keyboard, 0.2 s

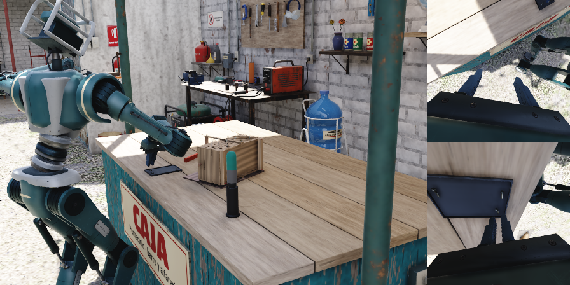R -305 557 1910, -27 93 26, -71 -1 -70, 12. L -658 326 2193, 33 94 -9, -26 0 -96, 69. Base. Camera 599, -1 24 97, 100 3 0

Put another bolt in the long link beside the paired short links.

R> f2 i1 q1 j2
